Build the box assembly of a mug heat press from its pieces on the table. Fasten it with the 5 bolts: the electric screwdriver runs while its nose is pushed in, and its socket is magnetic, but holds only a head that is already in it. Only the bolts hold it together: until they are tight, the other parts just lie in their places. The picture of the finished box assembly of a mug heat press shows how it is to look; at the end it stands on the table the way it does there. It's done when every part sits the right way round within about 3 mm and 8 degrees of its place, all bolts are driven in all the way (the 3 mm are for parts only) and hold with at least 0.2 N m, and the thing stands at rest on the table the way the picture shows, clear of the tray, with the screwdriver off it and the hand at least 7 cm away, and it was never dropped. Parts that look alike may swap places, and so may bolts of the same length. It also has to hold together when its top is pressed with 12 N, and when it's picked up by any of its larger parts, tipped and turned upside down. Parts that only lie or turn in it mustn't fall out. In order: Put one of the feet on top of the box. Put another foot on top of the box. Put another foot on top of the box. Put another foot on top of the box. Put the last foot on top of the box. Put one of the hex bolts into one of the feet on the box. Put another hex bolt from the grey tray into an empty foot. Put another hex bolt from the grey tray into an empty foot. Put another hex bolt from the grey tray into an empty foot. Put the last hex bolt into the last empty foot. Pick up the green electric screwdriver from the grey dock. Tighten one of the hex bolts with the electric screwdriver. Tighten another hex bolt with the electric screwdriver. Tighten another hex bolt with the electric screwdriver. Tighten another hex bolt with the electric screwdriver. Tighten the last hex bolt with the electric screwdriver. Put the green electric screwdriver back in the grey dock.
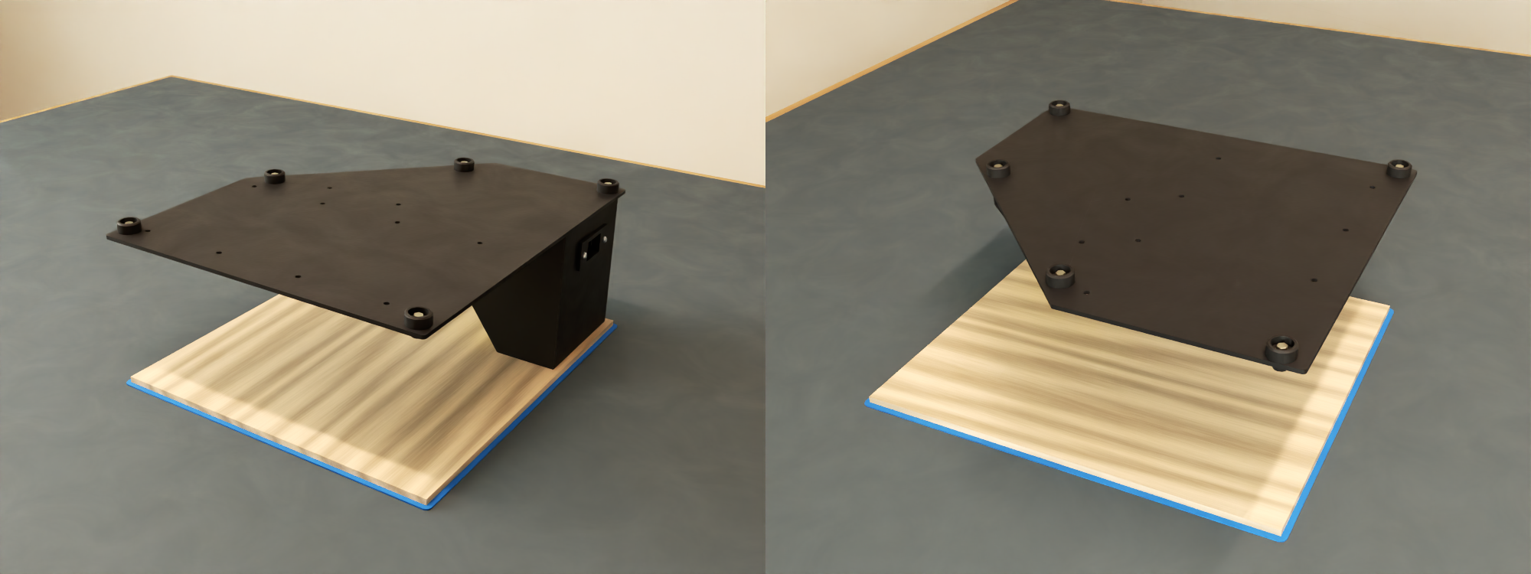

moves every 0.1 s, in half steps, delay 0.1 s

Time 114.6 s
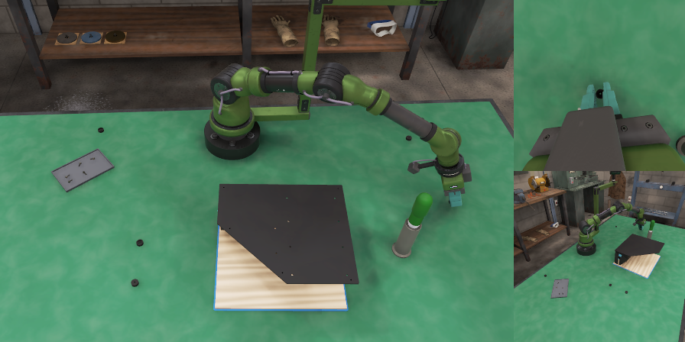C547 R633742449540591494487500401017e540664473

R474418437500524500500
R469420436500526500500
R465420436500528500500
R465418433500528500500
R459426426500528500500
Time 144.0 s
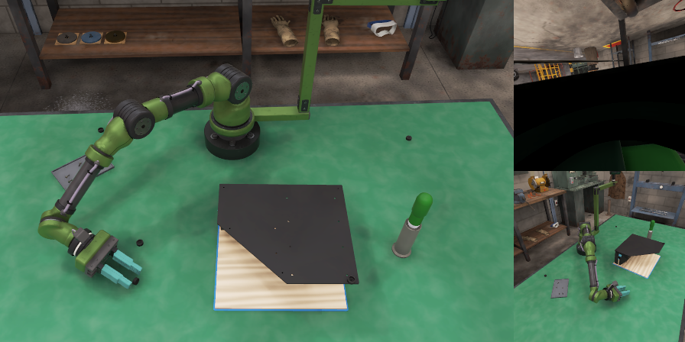C547 R428745388585534459543501590030e425682457

hold
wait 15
R500502500500498500497
hold
hold
hold
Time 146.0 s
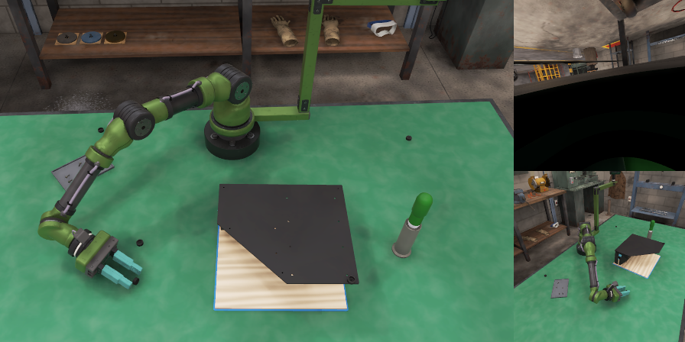C547 R428745388585534460542501591030e425683457

hold
R500498500500502500497
hold
R500500500500500500497
hold
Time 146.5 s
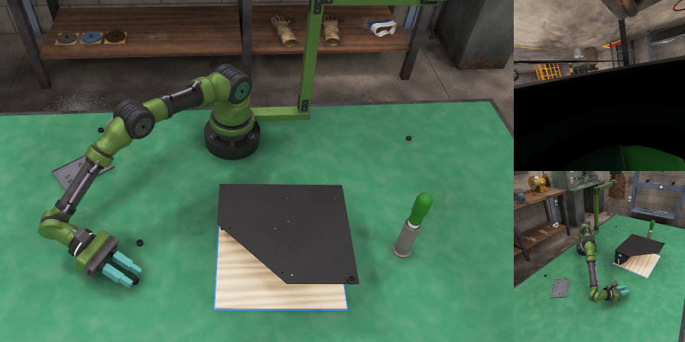C547 R428745388585534459543501590024e425682457

R500500500500500500497
R500500500
R500500500500500500497
hold
R500500500500500500497
